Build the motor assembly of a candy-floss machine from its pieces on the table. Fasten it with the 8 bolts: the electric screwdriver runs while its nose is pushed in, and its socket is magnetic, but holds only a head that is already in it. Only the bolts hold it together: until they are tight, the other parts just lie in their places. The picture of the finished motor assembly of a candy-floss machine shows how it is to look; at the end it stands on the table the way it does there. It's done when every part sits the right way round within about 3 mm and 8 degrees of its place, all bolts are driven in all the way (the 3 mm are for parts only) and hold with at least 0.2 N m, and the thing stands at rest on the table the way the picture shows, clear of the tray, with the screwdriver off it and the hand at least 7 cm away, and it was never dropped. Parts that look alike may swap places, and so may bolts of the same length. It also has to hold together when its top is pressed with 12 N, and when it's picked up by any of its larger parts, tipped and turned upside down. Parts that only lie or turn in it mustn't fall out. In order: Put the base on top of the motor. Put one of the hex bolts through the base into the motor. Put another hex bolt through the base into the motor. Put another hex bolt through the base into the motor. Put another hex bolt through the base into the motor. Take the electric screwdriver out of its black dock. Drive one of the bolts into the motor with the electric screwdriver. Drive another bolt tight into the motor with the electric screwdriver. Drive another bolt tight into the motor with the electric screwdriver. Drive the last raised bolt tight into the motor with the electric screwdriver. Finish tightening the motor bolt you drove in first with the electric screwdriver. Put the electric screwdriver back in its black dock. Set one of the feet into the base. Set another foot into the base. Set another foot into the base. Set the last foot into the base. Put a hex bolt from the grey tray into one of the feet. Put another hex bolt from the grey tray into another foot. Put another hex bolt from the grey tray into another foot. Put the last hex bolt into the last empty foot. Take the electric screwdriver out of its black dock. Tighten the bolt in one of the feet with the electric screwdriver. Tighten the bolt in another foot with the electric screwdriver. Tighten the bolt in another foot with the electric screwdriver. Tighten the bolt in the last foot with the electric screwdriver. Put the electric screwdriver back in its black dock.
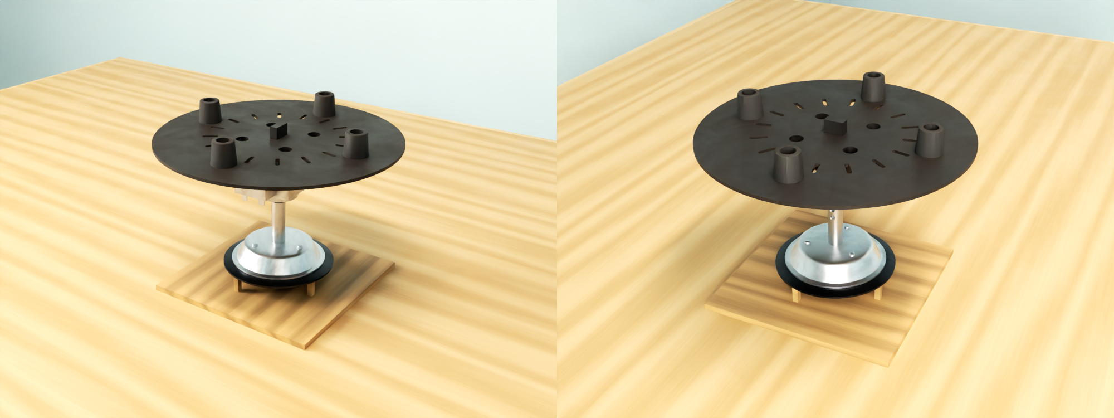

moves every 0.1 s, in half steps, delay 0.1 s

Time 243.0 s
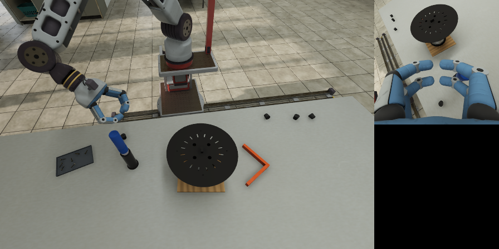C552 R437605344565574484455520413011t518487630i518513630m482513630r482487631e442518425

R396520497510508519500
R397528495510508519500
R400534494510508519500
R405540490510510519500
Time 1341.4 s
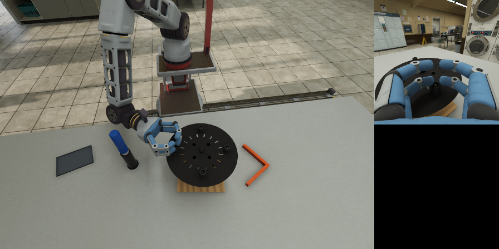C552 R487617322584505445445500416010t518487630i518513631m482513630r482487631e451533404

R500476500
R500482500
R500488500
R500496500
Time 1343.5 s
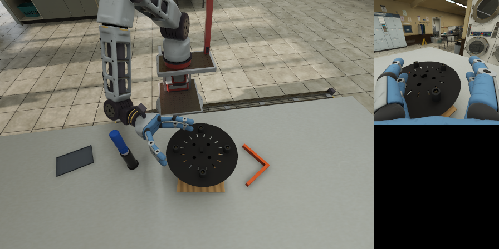C552 R486612322584505445445500416126t518426646i518573647m482573646r482427647e452530406

hold
Rt500502500i500499500m500499500r500501500
R495486502t500506500i500496500m500495500r500505500
R487468502t500509500i500492500m500492500r500508500
R477458501499488511500t500510500i500490500m500490500r500510500
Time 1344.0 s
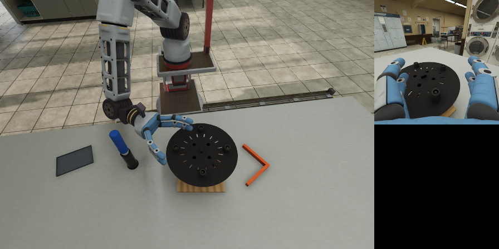C552 R485609323584505445445500416121t518432646i518569647m482568647r482431647e451528408

R468456500497472521500t500510500i500490500m500490500r500510500
R452458503496460532500t500508500i500490500m500490500r500510500
R441462508495456541500t500506500i500490500m500489500r500510500
R433466508497456546500t500505500i500489500m500489500r500511500
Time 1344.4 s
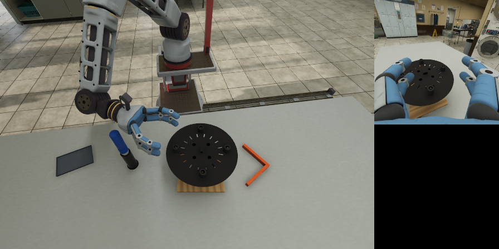C552 R476600324592523468471487405097t518443647i518556647m482555647r482444647e448526411

R431468509496458548500t500506500i500489500m500489500r500511500
R429474508495460550500t500507500i500489500m500489500r500511500
R424480508494464552500t500507500i500489500m500488500r500511500
R424488508493466553500t500508500i500489500m500488500r500511500
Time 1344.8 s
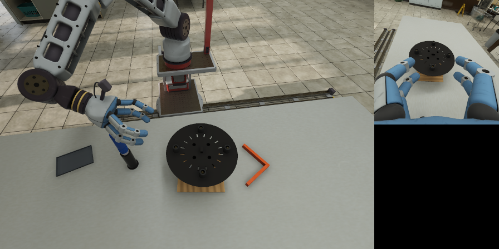C552 R460595326583556493506479402076t518451647i518543647m482542647r482457647e445527411

R427494512492466555500t500508500i500495500m500495500r500510500
R434502511494468556500t500509500i500495500m500495500r500505500
R442506509491472557500t500509500i500496500r500504500
R452514508490474559500t500505500
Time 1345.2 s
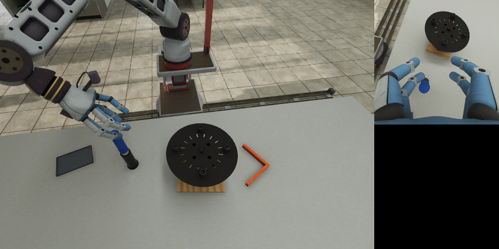C552 R444596329553584505536482409058t518462647i518535647m482534647r482466647e448526411

R458520509490474559500t500505500
R469526506490478554500t500504500i500493499m500493499r500507499
R484524505490482550500t500510498i500484496m500485496r500515496
R494524503491486541500t500501500i500501500m500501500r500499500
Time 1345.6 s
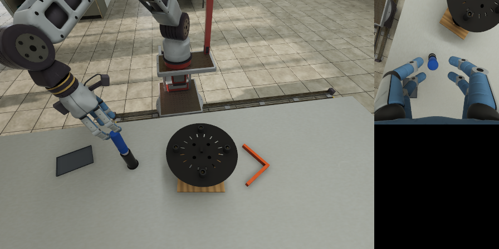C552 R435601330515599503555494417043t518469646i518527646m482527646r482473646e456519415

R501522503492488530500
R503516502496494519500t500496501
hold
Ri500501500
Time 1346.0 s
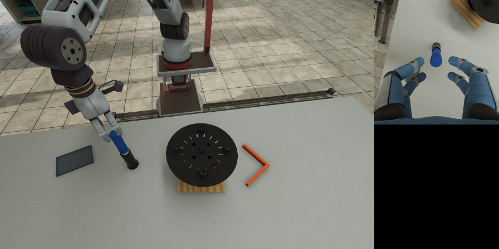C552 R434604330500600500560500420049t518468647i518533647m482532647r482468647e460515418

hold
hold
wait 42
R502512501498500503500
R504524505495500504500
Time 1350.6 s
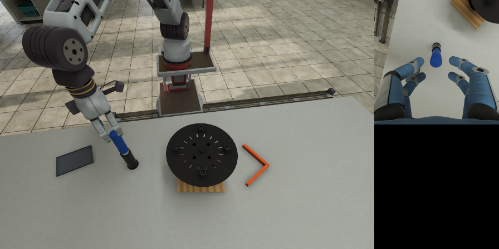C552 R435605330499600500560500420050t518467647i518533647m482533647r482468647e460515418

R506532506495500504500
R503534506495500504500
R501542503
R497550501499500502500
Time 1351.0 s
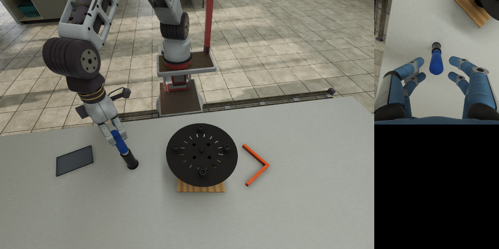C552 R435612331497600497560499420050t518467647i518533647m482533647r482468647e461515418

R498560499
R498560499
R498558499
R498556499
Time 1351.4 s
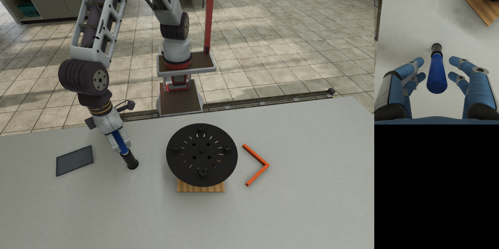C552 R435625331497600497560500420050t518467647i518533647m482533647r482468647e460519414

R499546497
R500534500
R499518502
R500506500
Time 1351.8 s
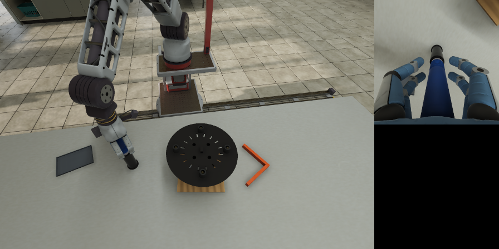C552 R435633331496600497560500420050t518467647i518533647m482533647r482468647e459522411

hold
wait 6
R498504499
R498506499
R498506499
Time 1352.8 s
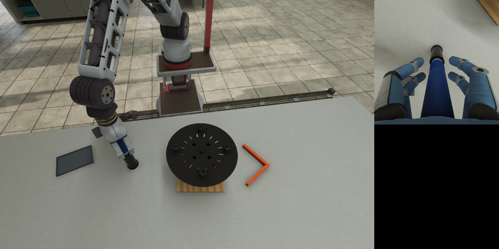C552 R435634331496600497560500420050t518467647i518533647m482533647r482468647e459522411

R500506500
R501508498
R500500500
hold
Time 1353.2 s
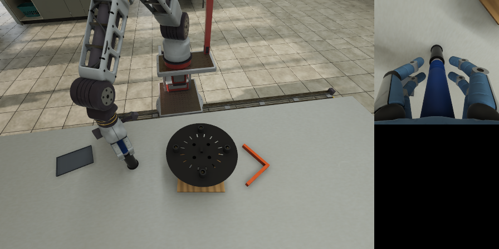C552 R435634331496600497560499420050t518467647i518533647m482533647r482468647e459522411

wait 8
Rt500502500i500498500m500498500r500502500
Rt500505500i500495500m500495500r500505500
Rt500505500i500495500r500505500
Rt500505500i500495500m500495500r500505500
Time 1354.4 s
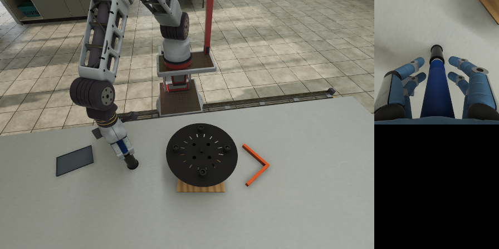C552 R435634331496600497560500420044t518471647i518530647m482530647r482470647e459522411

Rt500505500i500495500m500495500r500505500
Rt500505500i500495500m500495500r500505500
Rt500505500i500495500m500495500r500505500
Rt500505500i500495500m500495500r500505500
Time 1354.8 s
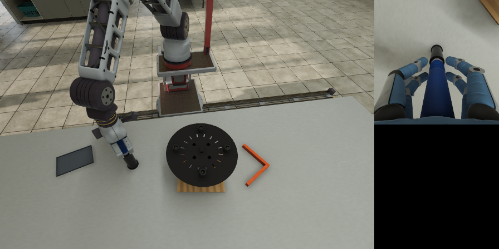C552 R435634331496600497560500420032t518477647i518524647m482524647r482476647e459522411

Rt500505500i500495500m500495500r500505500
Rt500505500i500495500m500495500r500505500
Rt500505500i500495500m500495500r500505500
Rt500505500i500495500m500495500r500505500
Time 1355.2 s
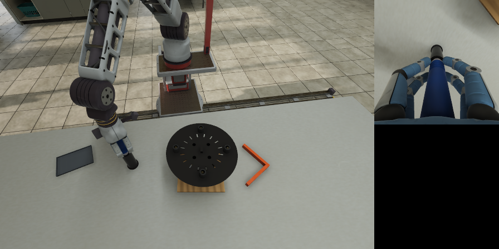C552 R435634331496600497560500420020t518483647i518519647m482519647r482482647e459522411

Rt500505500i500495500m500495500r500505500
Rt500505500i500494500m500495500r500505500
Rt500500499i500499500m500495500r500505500
Rt500499500m500499500r500506500
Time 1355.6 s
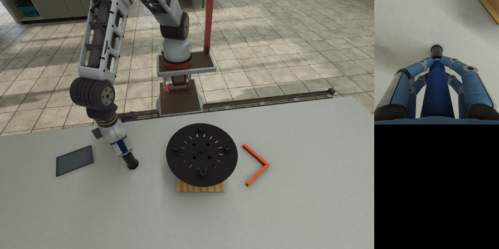C552 R435634331497600497560500420011t518488647i518515647m482514647r482487647e459522411

Rt500505498i500493497m500495498r500505498
Rt500513495i500482492m500484493r500514493
Rt500519491i500473487m500475487r500523487
Rt500519490i500471485m500473485r500525485
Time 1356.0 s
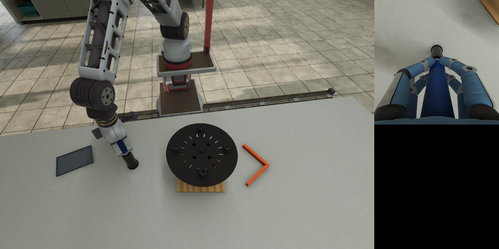C552 R435634331497600497560499420005t519491646i518512646m482511646r482491646e459522411

Ri500473486
Rt499517491m500475486
Rt499517492r500524487
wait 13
Ri501473486
Ri501473486
Ri501473486m501475487r501524487
Ri501473486m501475487r501524487
Ri501473486m501475487r501524487
Ri501473486r501524487
Ri501474485m501475486r501524486
Ri501474486m501475486r501524486
Ri501474486m501475486r501524486
Ri501474486m501475486r501524486
Ri501473486m501475486r501524486
Ri501473486m501475486r501524486
Ri501474486m501475486r501524486
Ri501474486m501475486r501524486
Ri501474486m501475486r501524486
Rt498516492i501473486m501475486r501524486
Ri501473486m501475486r501524486
Ri501474486m501475486r501524486
Ri501474486m501475486r501524486
Ri501474486m501475486r501524486
Ri501474486m501475486r501524486
Ri502474486m501475486r501524486
Ri502474486m502475486r502524486
Ri502474486m502475486r502524486
Ri502474486m502475486r502524486
Ri502474486m502475486r502524486
Ri502474486m502475486r502524486
Ri502474486m502475486r502524486
Ri502474486m502475486r502524486
Ri502474486m502475486r502524487
Ri502474486m502475486r502524487
Ri502474486m502475486r502524486
Ri502474486m502475486r502524486
Ri502474486m502475486r502524487
Ri502474486m502475486r502524487
Ri502474486m502475486r502524487
Ri502474486m502475486r502524487
Ri502474486m502475486r502524487
Ri502474486m502475486r502524487
Ri502474486m502475486r502524486
Ri502474486m502475486r502524486
Ri502474486m502475486r502524487
Ri502474486m502475486r502524487
Ri502474486m502475486r502524486
Ri502474486m502475486r502524486
Ri502474486m502475486r502524486
Ri502474486m502475486r502524487
Ri502474486m502475486r502524487
Ri502474486m502475486r502524486
Ri502474486m502475486r502524486
Ri502474486m502475486r502524486
Ri502474486m502475486r502524486
Ri502474486m502475486r502524486
Ri502474486m502475486r502524486
Ri502474486m502475486r502524486
Ri502474486m502475486r502524486
Ri502474486m502475486r502524486
Ri502474486m502475486r502524487
Ri502474486m502475486r502524487
Ri502474486m502475486r502524486
Ri502474486m502475486r502524486
Ri502474486m502475486r502524486
Ri503474486m502475486r502524487
Ri503474486m502475486r503524487
Ri503474486m503475485r503524486
Ri503474486m503475485r503524486
Ri503474486m503475486r503524486
Ri503474486m503475486r503524486
Ri503474486m503475486r503524486
Ri503474486m503475486r503524486
Ri503474486m503475486r503524486
Ri503474486m503475486r503524486
Ri503474486m503475486r503524486
Ri503474486m503475486r503524486
Ri503474486m503475486r503524486
Rt498516492i503474486m503475486r503524486
Ri503474486m503475486r503524486
Ri503474486m503475486r503524486
Ri503474486m503475486r503524486
Ri503474486m503475486r503524486
Ri503474486m503475486r503524486
Ri503474486m503475486r503524486
Ri503474486m503475486r503524486
Ri503474486m503475486r503524486
Ri503474486m503475486r503524486
Ri503474486m503475486r503524486
Ri503474486m503475486r503524486
Ri503474486m503475486r503524486
Ri503474486m503475486r503524486
Ri503474486m503475486r503524486
Ri503474486m503475486r503524486
Ri503474486m503475486r503524486
Ri503474486m503475486r503524486
Ri503474486m503475486r503524486
Ri503474486m503475485r503524486
Ri503474486m503475485r503524486
Ri503474486m503475486r503524486
Ri503474486m503475486r503524486
Ri503474486m503475486r503524486
Ri503474486m503475485r503524486
Ri503474486m503475485r503524486
Ri503474486m503475485r503524486
Ri503474486m503475486r503524486
Ri503474486m503475486r503524486
Ri503474486m503475485r503524486
Ri503474486m503475485r503524486
Ri503474486m503475485r503524486
Ri503474486m503475486r503524486
Ri503474486m503475486r503524486
Ri503474486m503475485r503524486
Ri503474486m503475485r503524486
Ri503474486m503475485r503524486
Ri504474486m503475486r503524486
Ri504474486m503475486r503524486
Ri504474486m503475485r504524486
Ri504474486m504475485r504524486
Ri504474486m504475485r504524486
Ri504474486m504475485r504524486
Ri504474486m504475485r504524486
Ri504474486m504475485r504524486
Ri504474486m504475485r504524486
Ri504474486m504475485r504524486
Ri504474486m504475485r504524486
Ri504474486m504475485r504524486
Ri504474486m504475485r504524486
Ri504474486m504475485r504524486
Ri504474486m504475485r504524486
Ri504474486m504475485r504524486
Ri504474486m504475485r504524486
Rt497516492i504474486m504475485r504524486
Ri504474486m504475485r504524486
Ri504474486m504475485r504524486
Rt498516492i504474486m504474485r504524486
Ri504474486m504474485r504524486
Ri504474486m504474485r504524486
Ri504474486m504474485r504524486
Ri504474486m504474485r504524486
Ri504474486m504474485r504524486
Ri504474486m504474485r504524486
Ri504474486m504474485r504524486
Ri504474486m504474485r504524486
Ri504474486m504474485r504524486
Ri504474486m504474485r504524486
Ri504474486m504474485r504524486
Ri504474486m504474485r504524486
Ri504474486m504474485r504524486
Ri504474486m504474485r504524486
Ri504474486m504474485r504524486
Ri504474486m504474485r504524486
Ri504474486m504474485r504524486
Ri504474486m504474485r504524486
Ri504474486m504474485r504524486
Ri504474486m504474485r504524486
Ri504474486m504474485r504524486
Ri504474486m504474485r504524486
Ri504474486m504474485r504524486
Ri504474486m504474485r504524486
Ri504474486m504474485r504524486
Ri504474486m504474485r504524486
Ri504474486m504474485r504524486
Ri504474486m504474485r504524486
Ri504474486m504474485r504524486
Ri504474486m504474485r504524486
Ri504474486m504474485r504524486
Ri504474486m504474485r504524486
Ri504474486m504474485r504524486
Ri504474486m504474485r504524486
Ri504474486m504474485r504524486
Ri504474486m504474485r504524486
Ri504474486m504474485r504524486
Ri504474486m504474485r504524486
Ri504474486m504474485r504524486
Ri504474486m504474485r504524486
Ri504474486m504474485r504524486
Ri504474486m504474485r504524486
Ri504474486m504474485r504524486
Ri504474486m504474485r504524486
Ri504474486m504474485r504524486
Ri504474486m504474485r504524486
Ri504474486m504474485r504524486
Ri504474486m504474485r504524486
Ri504474486m504474485r504524486
Ri504474486m504474485r504524486
Ri504474486m504474485r504524486
Ri504474486m504474485r504524486
Ri504474486m504474485r504524486
Ri504474486m504474485r504524486
Ri504474486m504474485r504524486
Ri504474486m504474485r504524486
Ri504474486m504474485r504524486
Ri504474486m504474485r504524486
Ri504474486m504474485r504524486
Ri504474486m504474485r504524486
Ri504474486m504474485r504524486
Ri504474486m504474485r504524486
Ri504474486m504474485r504524486
Ri504474486m504474485r504524486
Ri504474486m504474485r504524486
Ri504474486m504474485r504524486
Ri504474486m504474485r504524486
Ri504474486m504474485r504524486
Ri504474486m504474485r504524486
Ri504475486m504474485r504524486
R500496500i504475486m504474485r504524486
R502486501i504474486m504474485r504524486
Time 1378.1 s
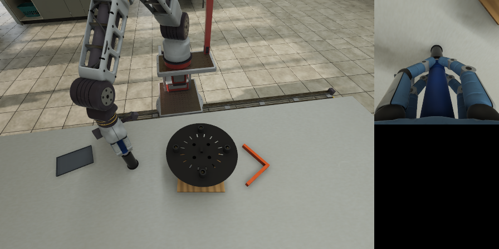C552 R435634331497600497560499420004t518491646i518511646m482510646r482491646e459522411

R501472503i504475486m504474485r504524486e502476505
R501460503i504475486m504474485r504524486e499466506
R499450502i504475487m504474485r504524486e498460508
R500448500i504475487m504474485r504524486e498458508
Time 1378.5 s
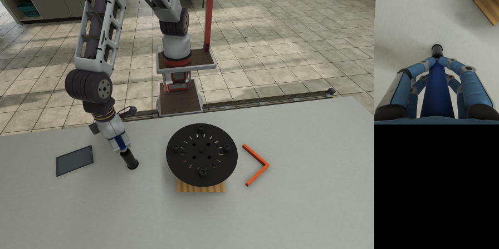C552 R435626331496600497560500420004t518491646i518511646m482510646r482491646e459516412

R501440503i504475487m504474485r504524486e496454511
R501434503i504475487m504474485r504524486e497450514
R499428502i504475487m504474485r504524486e495448513
R499426502i504475487m504474485r504524486e494448515
